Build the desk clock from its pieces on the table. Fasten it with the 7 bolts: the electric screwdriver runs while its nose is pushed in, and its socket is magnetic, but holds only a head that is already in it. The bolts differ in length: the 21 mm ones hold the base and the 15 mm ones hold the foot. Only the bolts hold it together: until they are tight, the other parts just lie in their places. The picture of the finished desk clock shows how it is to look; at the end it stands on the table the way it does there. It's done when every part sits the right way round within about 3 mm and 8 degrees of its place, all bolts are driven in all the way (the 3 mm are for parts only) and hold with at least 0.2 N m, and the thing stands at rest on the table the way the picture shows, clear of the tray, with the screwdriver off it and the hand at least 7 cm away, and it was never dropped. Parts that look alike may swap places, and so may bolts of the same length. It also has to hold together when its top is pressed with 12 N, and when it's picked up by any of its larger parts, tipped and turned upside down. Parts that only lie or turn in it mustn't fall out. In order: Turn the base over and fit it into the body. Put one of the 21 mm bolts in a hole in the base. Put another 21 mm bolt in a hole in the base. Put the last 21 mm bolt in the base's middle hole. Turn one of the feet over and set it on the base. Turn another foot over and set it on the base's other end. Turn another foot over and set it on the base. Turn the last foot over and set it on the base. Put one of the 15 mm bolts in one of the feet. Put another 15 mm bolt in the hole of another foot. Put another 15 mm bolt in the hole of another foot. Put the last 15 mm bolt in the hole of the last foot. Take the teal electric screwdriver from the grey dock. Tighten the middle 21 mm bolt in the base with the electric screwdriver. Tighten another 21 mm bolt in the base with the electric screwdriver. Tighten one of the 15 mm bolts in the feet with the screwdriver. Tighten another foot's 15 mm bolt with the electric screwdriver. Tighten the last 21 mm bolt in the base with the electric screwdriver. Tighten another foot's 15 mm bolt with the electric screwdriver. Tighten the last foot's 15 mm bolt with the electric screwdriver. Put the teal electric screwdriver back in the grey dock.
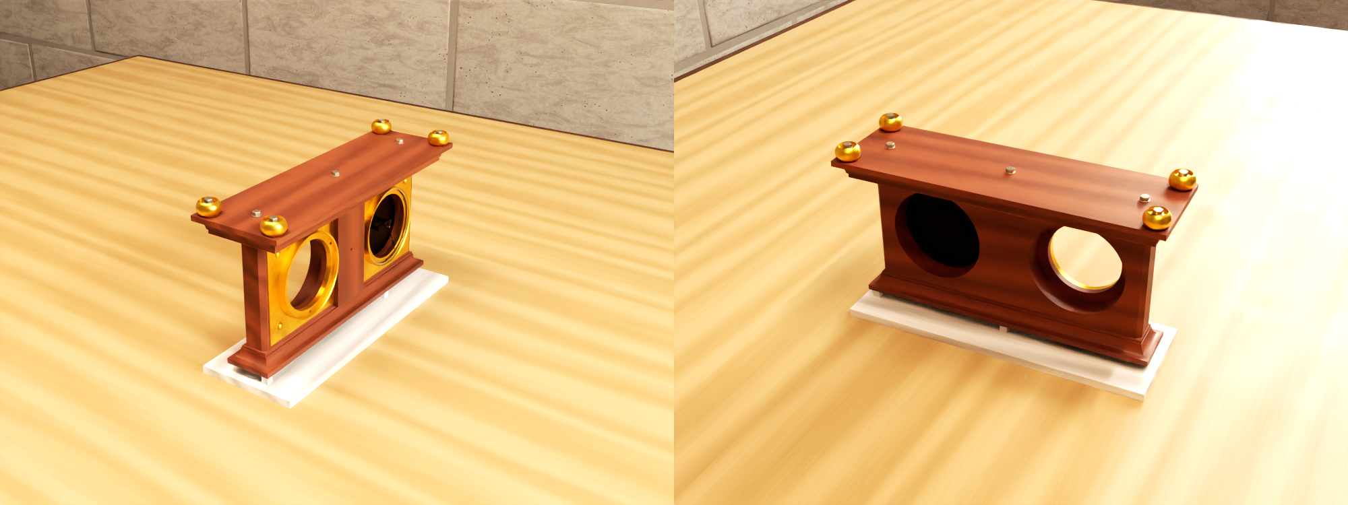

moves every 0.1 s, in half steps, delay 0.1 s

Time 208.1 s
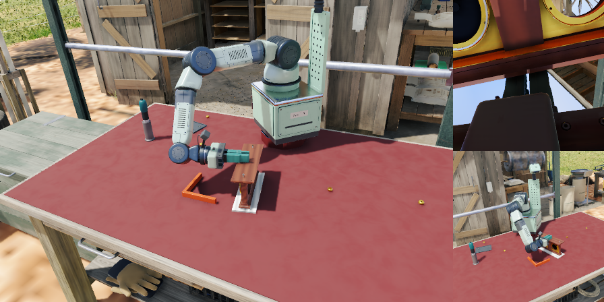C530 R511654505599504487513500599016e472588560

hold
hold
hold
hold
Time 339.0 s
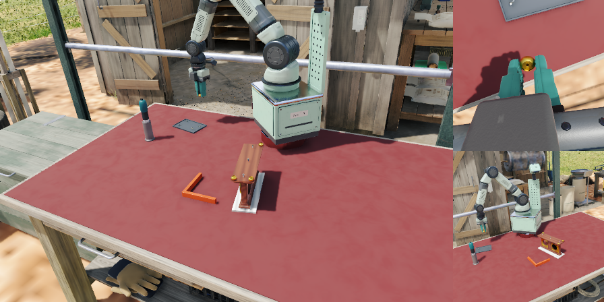C530 R461652653500600500426501568017e500526637

R473466402500482500500
R475484391500480500500
R480496381500480500500
R488500380500480500500
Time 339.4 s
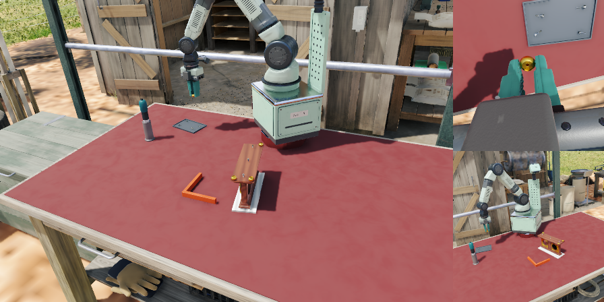C530 R455646632500600500418500557017e501520625

R497500380498478500500
R505498380498478500500
R513500382500478500500
R519502387500480500500
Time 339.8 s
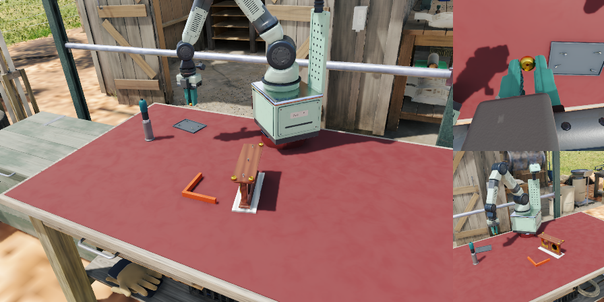C530 R455646606500600500410500544017e500519613

R527502385500480498500
R534502389500480498500
R540500392498478500500
R548498396498478500500
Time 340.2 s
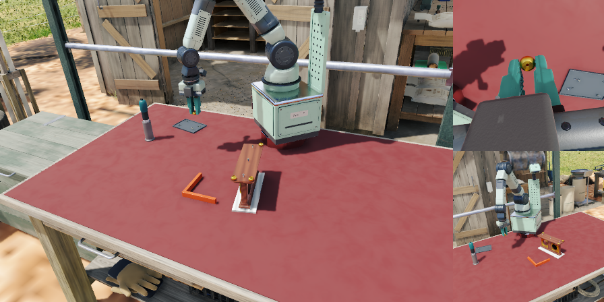C530 R461646582501600500404501530017e501519601

R554498405500480500500
R562500405500478500500
R566502413500478500500
R571502418500478500500
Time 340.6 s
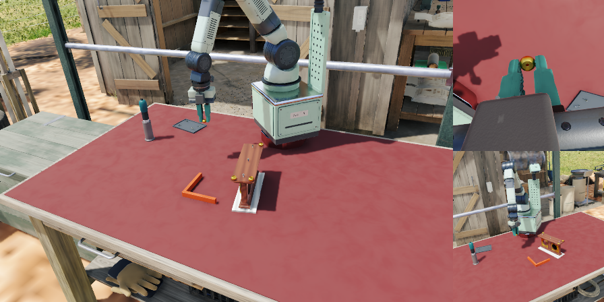C530 R473646562500600500401500514017e505518590

R573500425498480500500
R579498426498480499500
R583500431500480498500
R582502438500480500500
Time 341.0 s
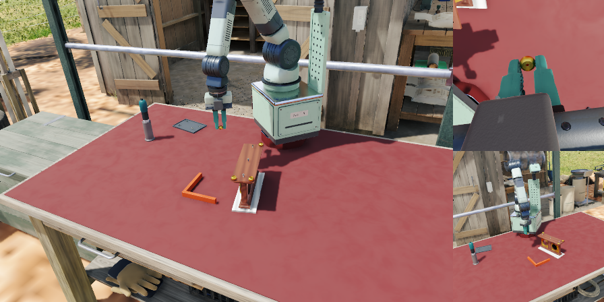C530 R489646546500600500400500499017e511517581

R578512449500480500500
R573522460500482500500
R555530473500488498500
R539532483500492498500
